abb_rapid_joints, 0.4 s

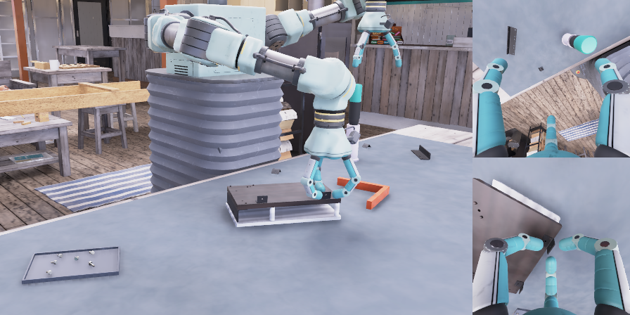R joints 89 24 -108 59 -109 87 -140, 634 -219 54, 2 -2 -100, 86 -52 3, 28, tips 0 -23 133, 19 11 133, -19 11 132. L joints 129 65 -108 120 -108 121 -77, 373 331 295, 0 0 -100, 0 -100 0, 142, tips 0 82 147, 71 -41 147, -71 -41 147. Torso joints 314. Base. Camera 1189 -981 389, -71 65 -26, 67 74 1
T_ROB_R: MoveAbsJ [89.3,24.3,-107.8,59.4,-108.7,87.4,-139.9], vmax, fine, tool0;
T_ROB_R: g_MoveTo 28.5;
T_ROB_R: Set_thumb [0.0,-22.6,132.6];
T_ROB_R: Set_index [18.9,10.9,132.7];
T_ROB_R: Set_middle [-19.4,10.8,132.4];
T_ROB_L: MoveAbsJ [129.0,65.0,-107.5,120.1,-108.5,120.5,-77.1], vmax, fine, tool0;
T_ROB_L: g_MoveTo 142.1;
T_ROB_L: Set_thumb [0.0,82.0,146.6];
T_ROB_L: Set_index [71.1,-41.0,146.5];
T_ROB_L: Set_middle [-71.1,-41.0,146.5];
Set_torso [313.6];
Set_base [0.0,0.0,0.0];

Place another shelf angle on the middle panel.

T_ROB_R: MoveAbsJ [90.5,24.5,-107.9,59.9,-108.4,88.4,-140.1], vmax, fine, tool0;
T_ROB_R: g_MoveTo 31.5;
T_ROB_R: Set_thumb [0.0,-23.8,132.8];
T_ROB_R: Set_index [20.4,11.6,132.8];
T_ROB_R: Set_middle [-21.0,11.6,132.4];
T_ROB_L: MoveAbsJ [129.1,65.0,-107.5,120.1,-108.6,120.6,-77.1], vmax, fine, tool0;
